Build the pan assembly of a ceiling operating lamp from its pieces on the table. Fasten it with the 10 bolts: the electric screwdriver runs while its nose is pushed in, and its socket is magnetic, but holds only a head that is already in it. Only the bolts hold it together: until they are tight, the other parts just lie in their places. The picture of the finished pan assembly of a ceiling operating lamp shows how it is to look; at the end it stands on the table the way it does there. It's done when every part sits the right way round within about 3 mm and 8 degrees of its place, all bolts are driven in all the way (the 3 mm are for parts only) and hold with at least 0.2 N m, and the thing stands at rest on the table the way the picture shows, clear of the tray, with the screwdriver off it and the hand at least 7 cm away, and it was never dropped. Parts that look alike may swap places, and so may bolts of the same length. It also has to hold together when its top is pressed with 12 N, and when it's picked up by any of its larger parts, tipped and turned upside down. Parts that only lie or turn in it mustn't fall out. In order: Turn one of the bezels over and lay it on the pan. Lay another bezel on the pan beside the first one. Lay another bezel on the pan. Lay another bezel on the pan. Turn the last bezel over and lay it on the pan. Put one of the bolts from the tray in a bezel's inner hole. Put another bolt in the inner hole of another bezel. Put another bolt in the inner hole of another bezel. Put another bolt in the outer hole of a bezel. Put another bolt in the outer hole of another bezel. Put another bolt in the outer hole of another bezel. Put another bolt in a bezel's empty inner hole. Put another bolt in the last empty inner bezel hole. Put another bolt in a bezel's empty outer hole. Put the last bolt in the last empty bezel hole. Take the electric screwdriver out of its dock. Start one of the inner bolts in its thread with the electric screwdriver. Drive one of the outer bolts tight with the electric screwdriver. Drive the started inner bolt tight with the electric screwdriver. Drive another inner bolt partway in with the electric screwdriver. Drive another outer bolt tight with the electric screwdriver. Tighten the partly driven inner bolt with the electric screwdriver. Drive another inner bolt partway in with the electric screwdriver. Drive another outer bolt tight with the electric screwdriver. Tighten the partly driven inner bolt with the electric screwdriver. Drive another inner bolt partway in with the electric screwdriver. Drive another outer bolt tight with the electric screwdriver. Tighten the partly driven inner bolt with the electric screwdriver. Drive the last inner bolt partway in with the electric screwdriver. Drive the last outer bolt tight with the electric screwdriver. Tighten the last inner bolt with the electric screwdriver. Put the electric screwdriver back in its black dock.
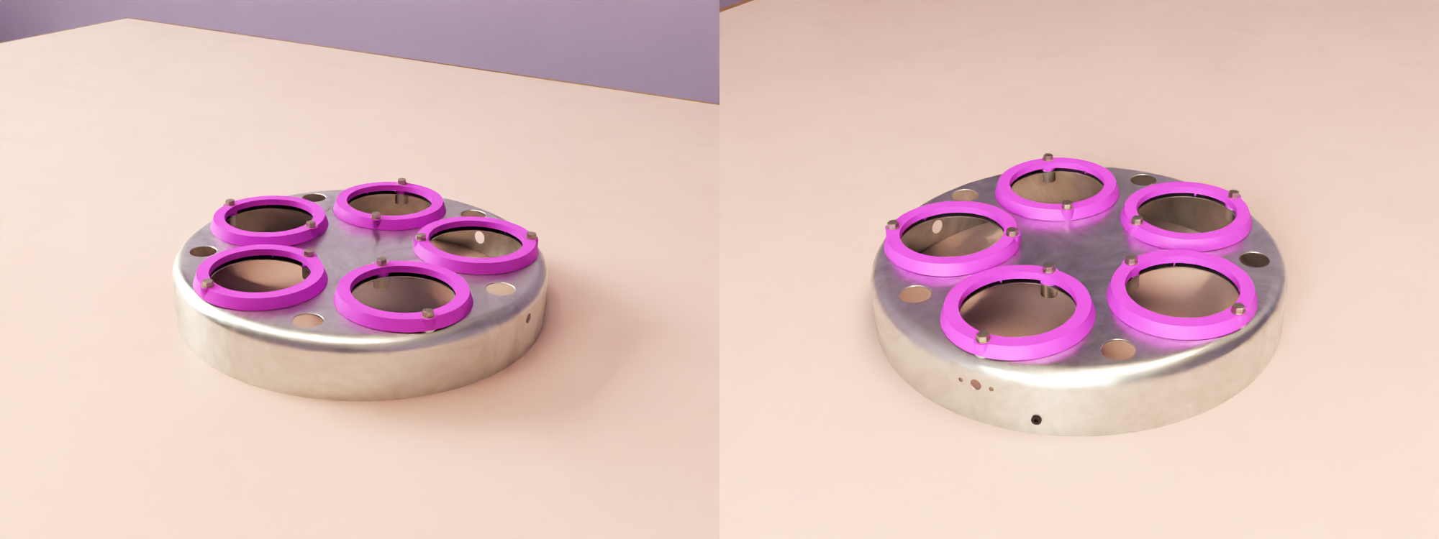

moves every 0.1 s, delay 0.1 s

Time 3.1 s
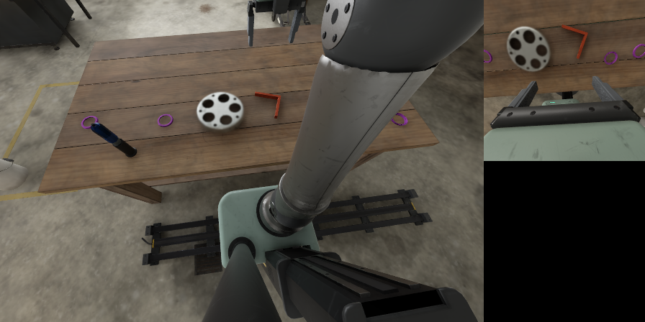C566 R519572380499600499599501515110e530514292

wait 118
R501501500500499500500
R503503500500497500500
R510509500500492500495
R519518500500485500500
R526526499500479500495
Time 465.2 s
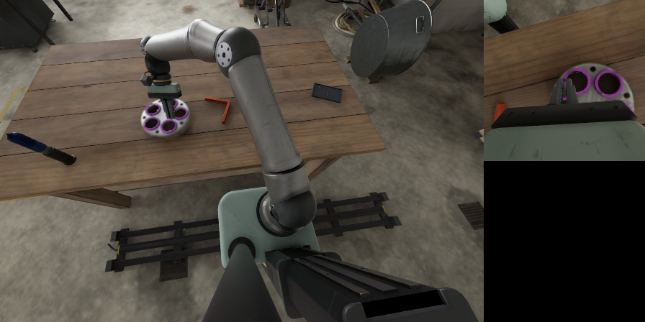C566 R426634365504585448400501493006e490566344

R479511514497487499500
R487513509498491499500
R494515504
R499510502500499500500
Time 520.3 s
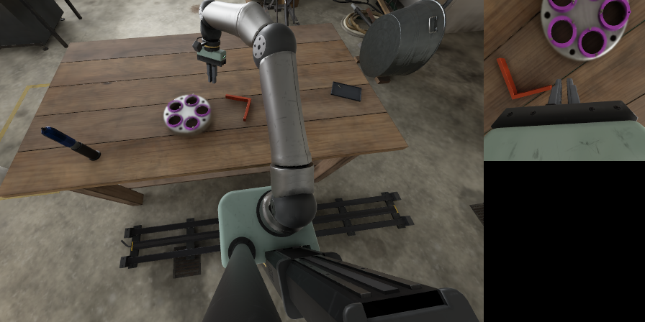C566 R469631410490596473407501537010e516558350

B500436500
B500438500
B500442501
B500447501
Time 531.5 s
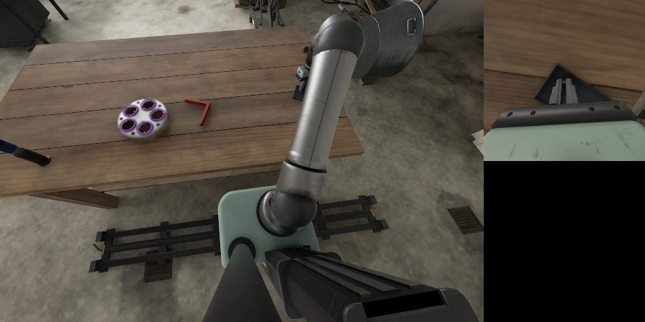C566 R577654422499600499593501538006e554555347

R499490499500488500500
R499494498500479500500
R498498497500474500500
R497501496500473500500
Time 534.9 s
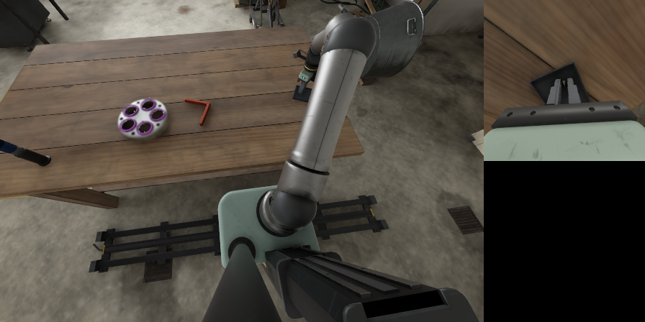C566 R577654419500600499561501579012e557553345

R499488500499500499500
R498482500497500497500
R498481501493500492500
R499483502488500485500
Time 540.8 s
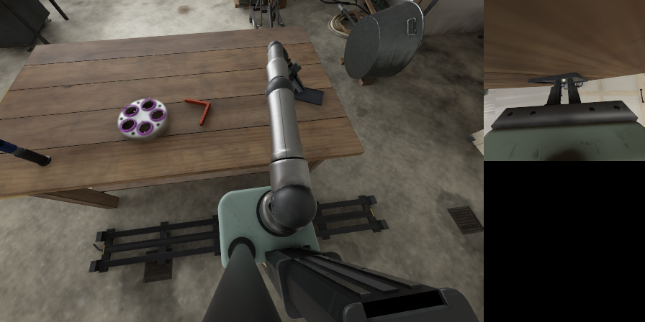C566 R577651419565552445563502577012e533603365

hold
hold
hold
R500502500500500500488
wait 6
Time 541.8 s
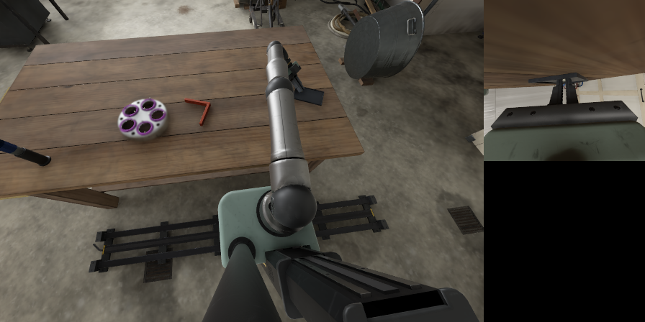C566 R577651419565552445564502577006e533604365

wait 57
R500501500
R500499500501500501500
R500492500
R500484499501500502500
R500476499504500505500
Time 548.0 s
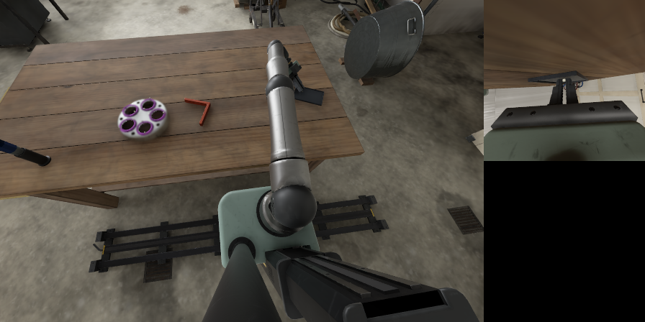C566 R577650419565553445564502577006e533601365

R500471499508500510500
R499470500513500516500
R500473501516500519500
R499476501515500518500
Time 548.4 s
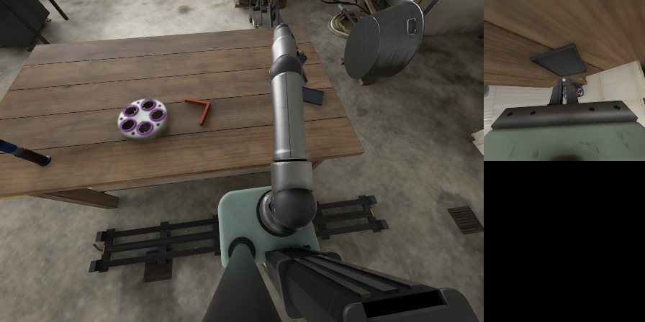C566 R577637419554571455563502578006e535573359

R499481500513500516500
R500488500508500510500
R500493501504500505500
hold
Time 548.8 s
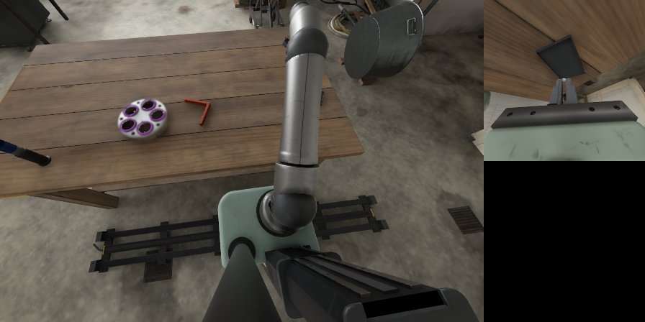C566 R577630419539586467562502578006e540561353

hold
hold
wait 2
B500502500
B500510500
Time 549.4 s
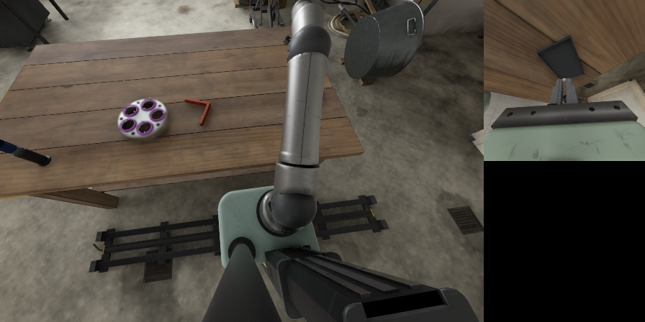C566 R577630419538587468562502578006e540560353

B500522500
B500534500
B500544501
B500552501
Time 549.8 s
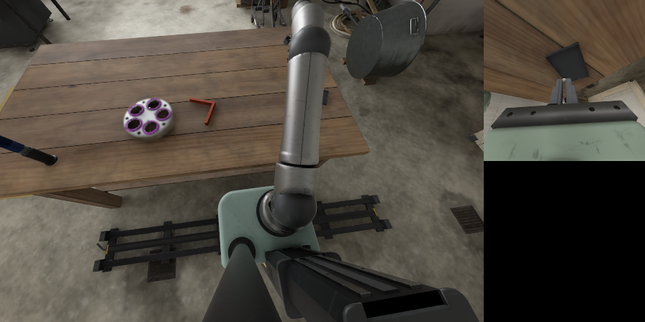C566 R577630419537587468562502578006e540560353

B500558501
B500562500
B501564500
B501563501
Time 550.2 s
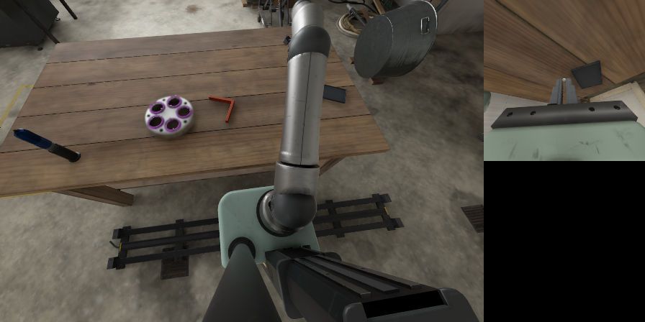C566 R577630419538587468562502578006e540560353

B500559501
B500553500
B500546500
B501537501
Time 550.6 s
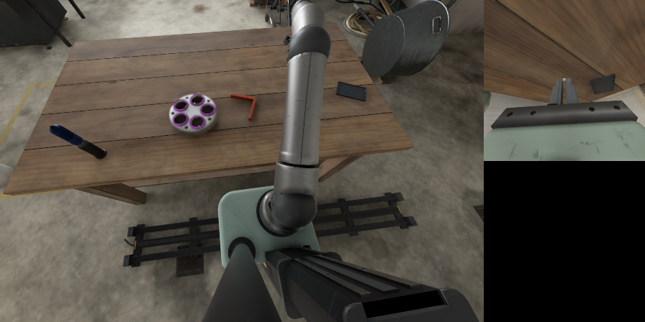C566 R577630419538587468562502578006e538560352

R501500500 B501526501
B500514500
hold
hold
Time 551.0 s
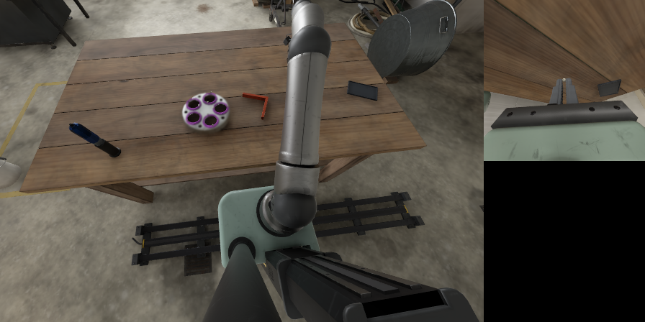C566 R577630419538587468562502578006e540560353

hold
hold
hold
hold
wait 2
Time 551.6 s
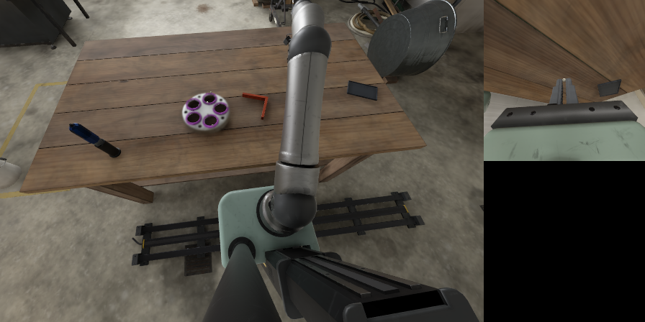C566 R577630419538587468562502578006e540560353

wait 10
R498500500500501500500
R495500499501503501500
R486501497502508502500
R474501495503516503500
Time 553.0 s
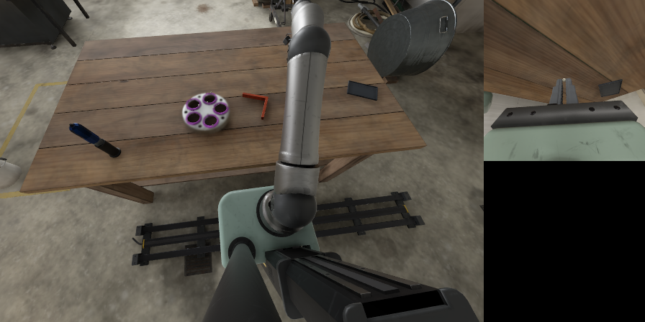C566 R576630419536587468564502577006e540560353

R462501493505523504500
R454500492507527505500
R450499491508530505500
R449500491508530505500
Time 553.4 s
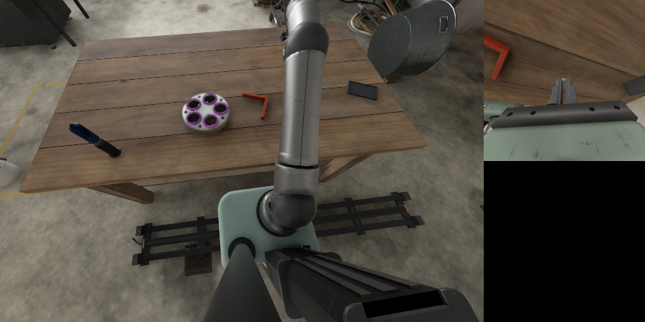C566 R557630416518592466588501548006e535555350

R450500490509530504500
R449501489509531502500
R448501490509531501500
R448501491509530500500
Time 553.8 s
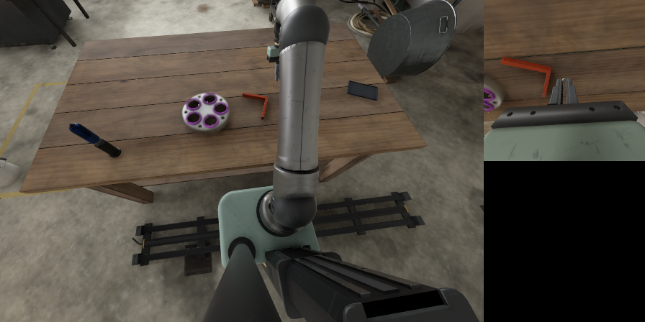C566 R537631413502596473600501509006e530547344

R449499491509530499500
R450499491509531497500
R450498490508531496500
R448499489508530496500
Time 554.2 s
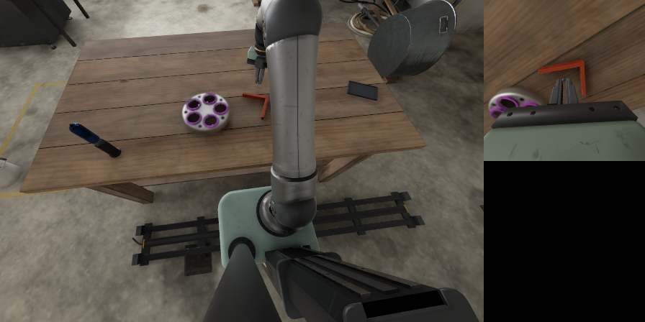C566 R514631410495599489593501463006e520538334

R448500488508530495500
R447500489507531493500
R447501490506531493500
R449502490505530492500
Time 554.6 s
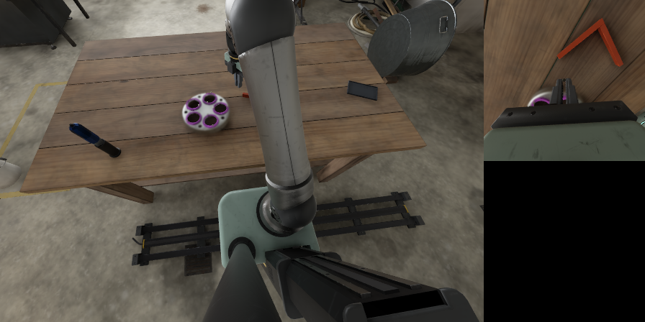C566 R491631406501600502566501425006e505534324

R450502492504530492500
R447502496503530491500
R447502497502531491500
R447503497501531491500
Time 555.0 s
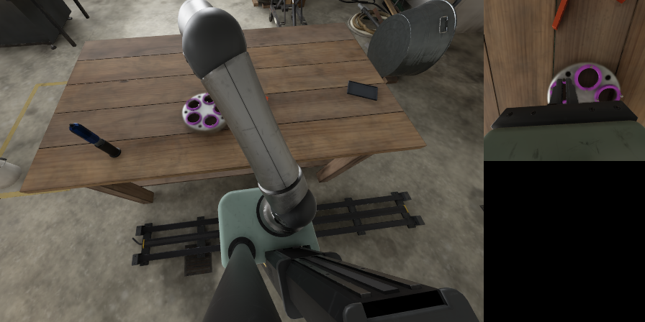C566 R469632404515599505526501404006e487541320

R448503495500530491500
R448505492499530491500
R454507492498528492500
R461510494497523494500
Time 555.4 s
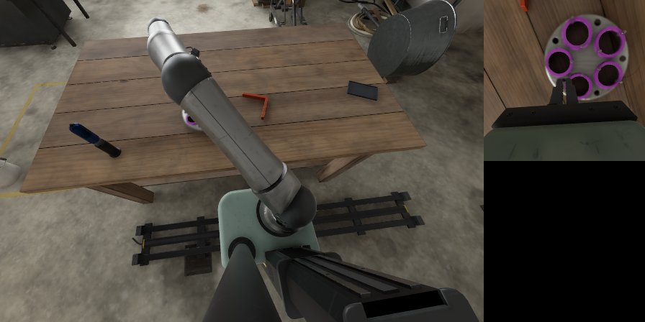C566 R447633402529596495480501402006e471560325

R473512496498517496500
R487515498499510498500
R496514499499505499500
R499509500
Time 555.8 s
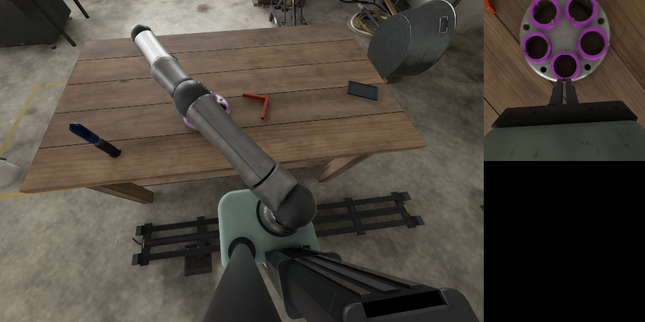C566 R435639400533593484455501411006e468583334

R500504500
R500501501
R500501501
hold
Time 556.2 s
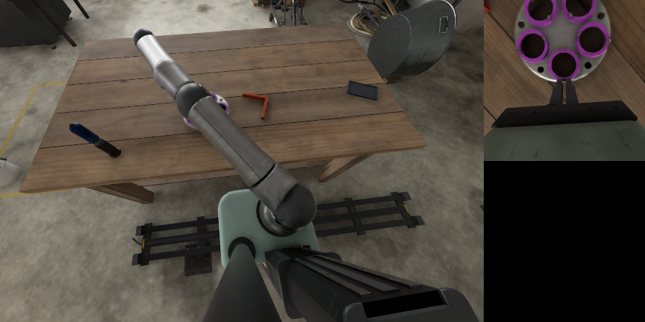C566 R434641400533593484454501411006e468584335

hold
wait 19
R500501499
R499503498
R498504497
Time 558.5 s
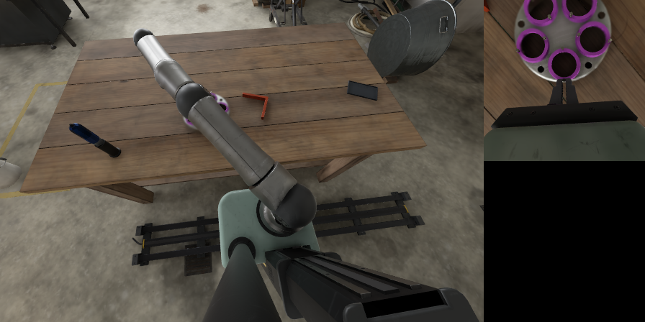C566 R435641400533593483454501411006e468583334

R499505498
R499503499
hold
hold
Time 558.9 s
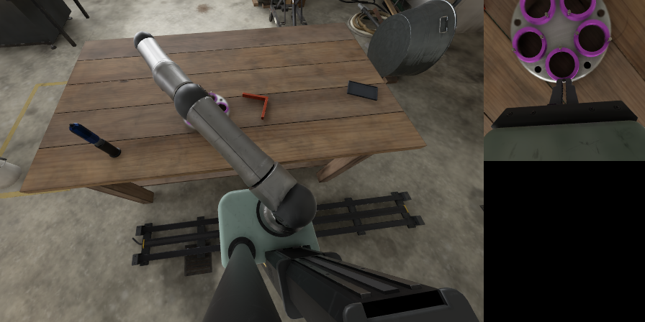C566 R434643399533593484454501411006e467583334

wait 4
R501500501
R501500502
hold
hold
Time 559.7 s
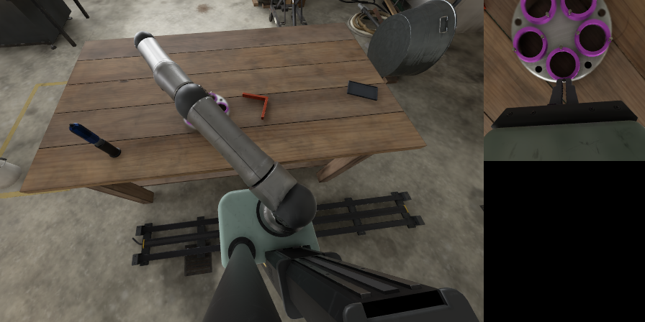C566 R434643400533593484454501411006e467583334

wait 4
R500501500
R500502500
R501504500
R501504500
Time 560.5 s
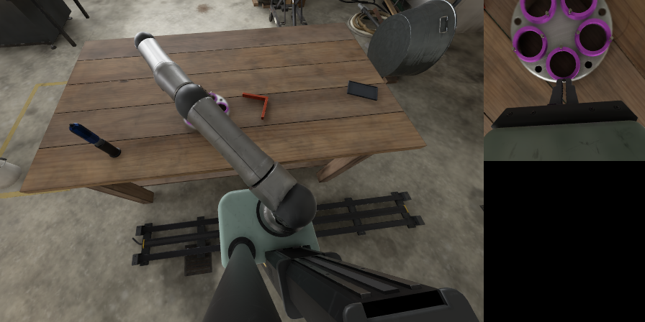C566 R434644400533593484454501411006e467584334

R500503499
hold
R500500500
hold
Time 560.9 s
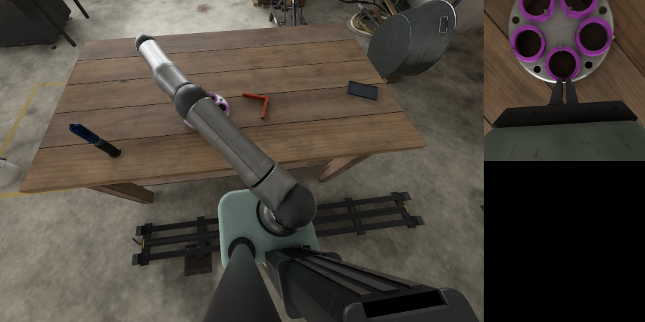C566 R434645399533593484454501411006e467583334

hold
hold
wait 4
R500501500
R500502500
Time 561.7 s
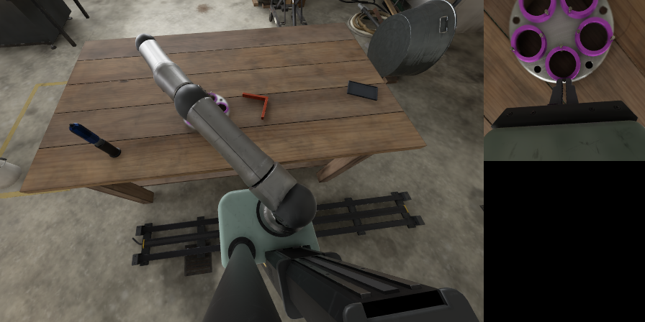C566 R434645399533593484454501411006e467584334

R500503500
R500503500
R501503499
hold
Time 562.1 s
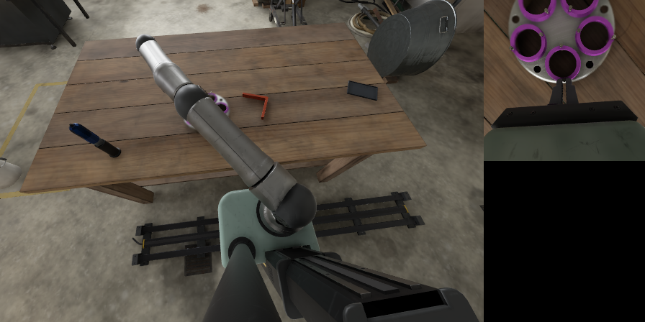C566 R434645400533593484454501411006e467583334

R502503499
R501503500
hold
R500503500
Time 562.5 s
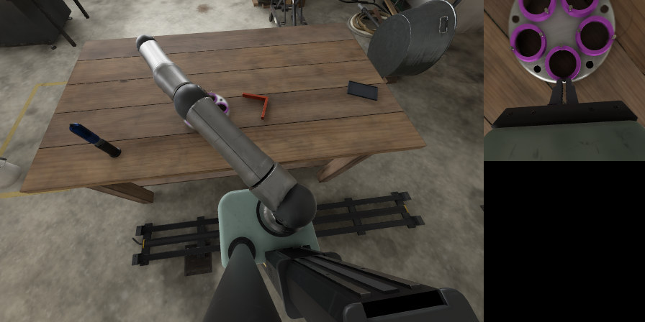C566 R434645400533593484454501411006e467583334

R499503500
R498503499
R499503499
R499502498
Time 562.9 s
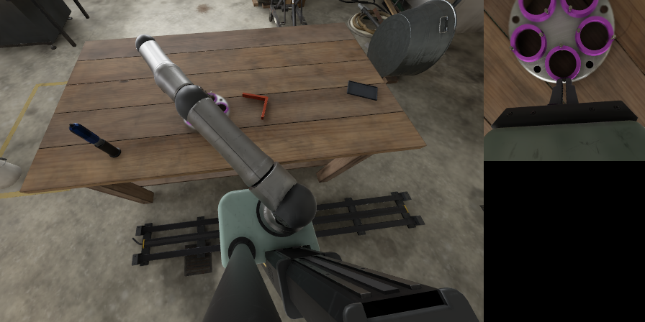C566 R434645400534593484454501411006e467585334

R500502498
R500503499
hold
R500502499
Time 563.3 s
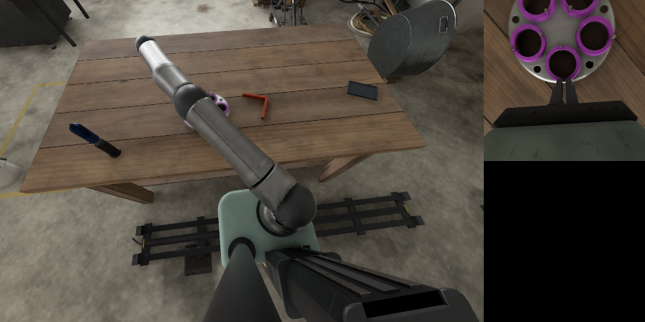C566 R434645399533593484454501411006e467584334

hold
hold
hold
hold
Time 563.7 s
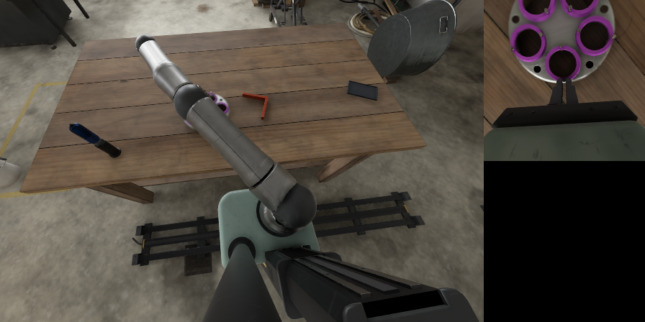C566 R434645399533593484454501411006e467583333

hold
hold
R500502499499500501514
R500502499499500501504
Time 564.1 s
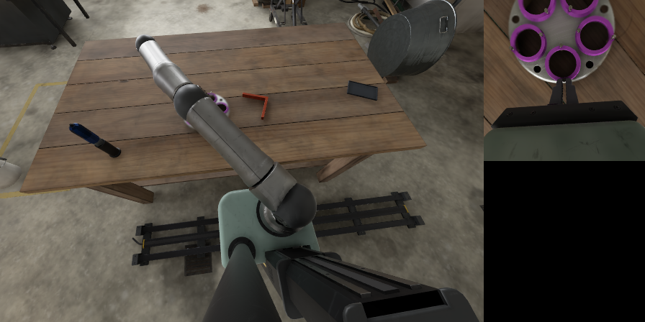C566 R434645399533593484454501411006e467583333

R500500500
hold
hold
hold
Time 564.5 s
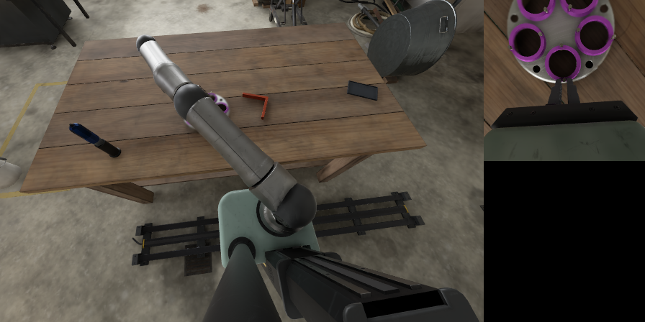C566 R434646399533593483454500411010e467583333

hold
hold
hold
hold
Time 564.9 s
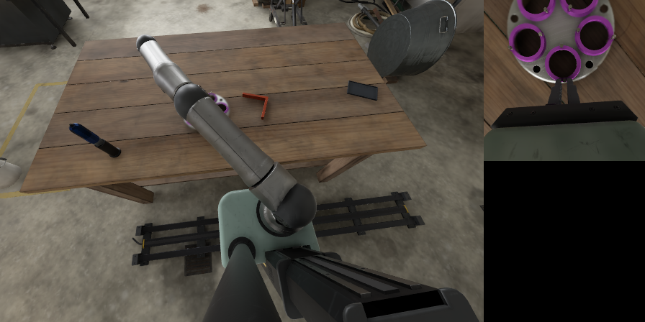C566 R434646399532593483454500411010e467583334

hold
hold
hold
hold
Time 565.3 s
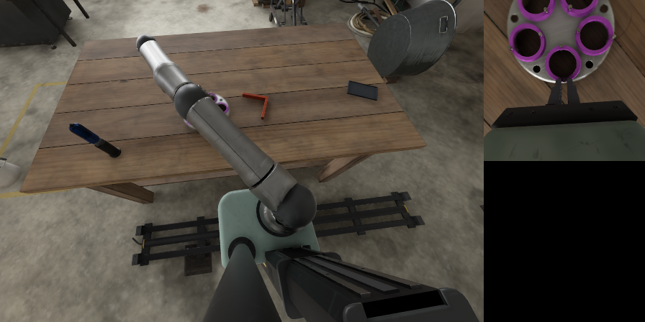C566 R434645399532593483454500411010e467583334

hold
hold
hold
hold
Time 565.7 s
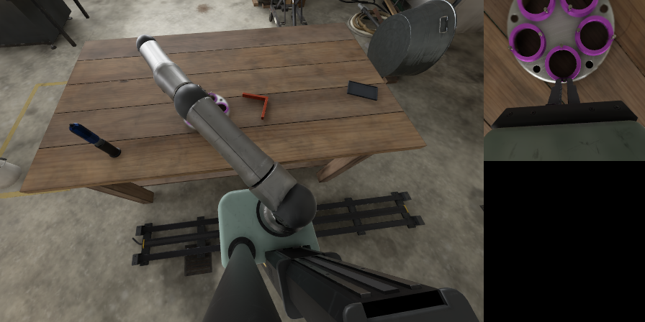C566 R434645399532593483454500411010e467583334

hold
hold
hold
hold
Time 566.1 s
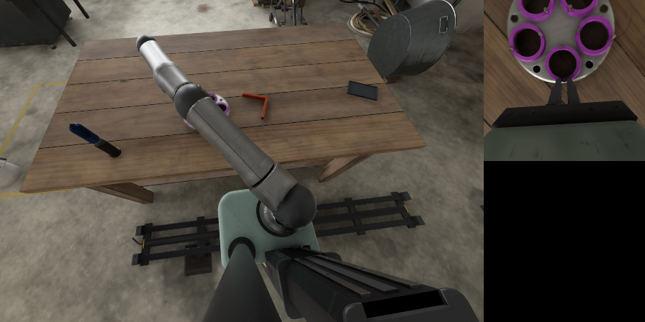C566 R434646399532593483454500411010e467583334

hold
hold
hold
hold
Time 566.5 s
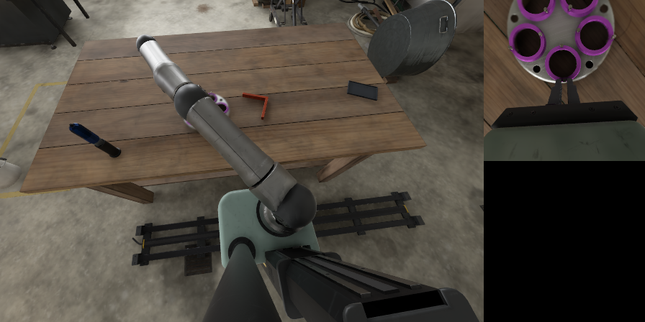C566 R434646399532593483454500411010e467583334

hold
hold
hold
hold
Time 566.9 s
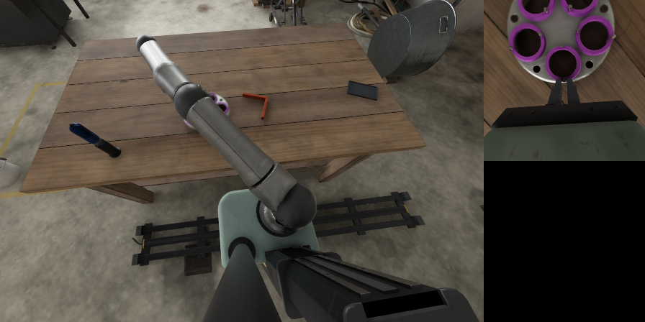C566 R434646399532593483454500411010e467583334

hold
hold
hold
hold
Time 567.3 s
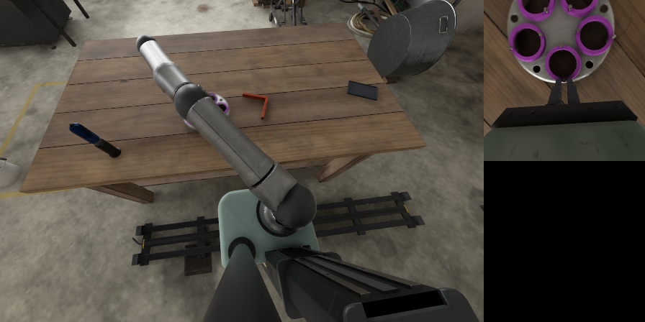C566 R434646399532593483454500411010e467583334

hold
hold
hold
hold
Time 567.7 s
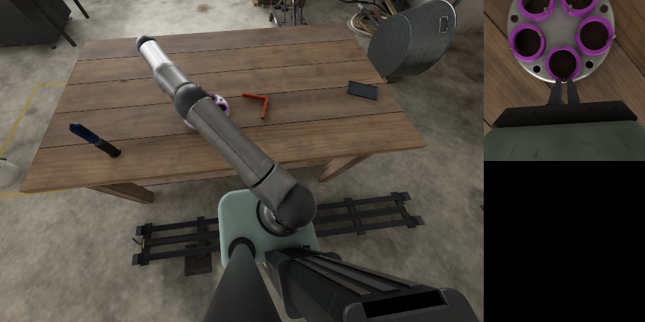C566 R434646399532593483454500411010e467583334

hold
R500497500
R500491500
R500484500501500501500
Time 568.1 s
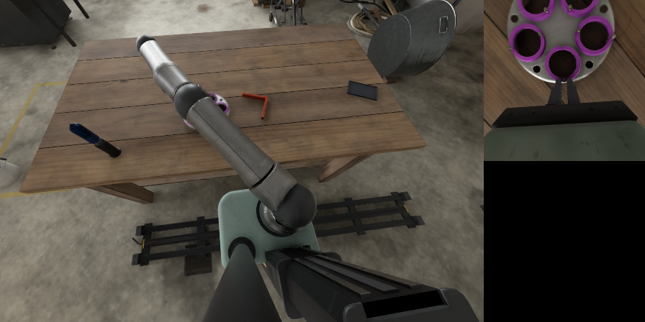C566 R434645399533593483454500411010e467583334

R500478501503500504500
R500475502504500507500
R501476502505500510500
R500482500505500509500
